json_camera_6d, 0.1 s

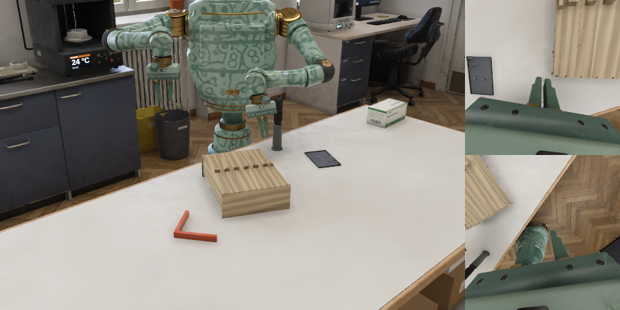R -247 -211 1792, 0 91 41, -100 1 -1, 32. L 124 -77 1860, 17 97 15, -99 17 0, 6. Base. Camera 834, 0 -91 -41
{"right": {"position": [-0.247, -0.211, 1.792], "rotation": [0.012, 0.413, -0.911, -1.000, 0.008, -0.010], "gripper": 0.032}, "left": {"position": [0.124, -0.077, 1.860], "rotation": [0.023, 0.151, -0.988, -0.985, 0.170, 0.003], "gripper": 0.006}, "base": [0.000, 0.000, 0.000]}

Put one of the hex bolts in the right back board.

{"right": {"position": [-0.247, -0.212, 1.792], "rotation": [0.012, 0.413, -0.911, -1.000, 0.008, -0.010], "gripper": 0.032}, "left": {"position": [0.099, -0.077, 1.854], "rotation": [0.206, 0.037, -0.978, -0.972, 0.123, -0.200], "gripper": 0.000}, "base": [0.000, 0.000, 0.000]}
